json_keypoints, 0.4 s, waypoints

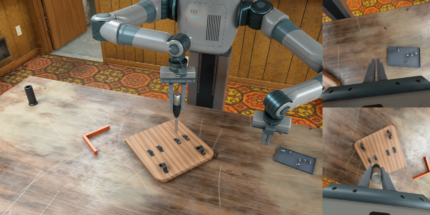R 566 -6 203, -1 -1 -100, 33 -95 1, 31. L 514 357 70, -34 1 -94, 3 100 0, 7. Base. Camera 1486 259 857, -77 -28 -57, -33 94 -1
{"right": {"points": [566.2, -4.8, 322.9, 557.2, 18.6, 202.8, 574.0, -30.0, 203.1]}, "left": {"points": [554.2, 356.1, 183.4, 514.2, 370.6, 70.4, 513.5, 343.1, 70.5]}, "base": [0.0, 0.0, 0.000]}

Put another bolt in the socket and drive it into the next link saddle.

{"right": {"points": [566.4, -4.8, 323.6, 559.0, 14.1, 203.5, 572.7, -25.6, 203.7]}, "left": {"points": [509.8, 378.2, 184.1, 505.6, 398.7, 65.1, 489.3, 375.1, 65.1]}}
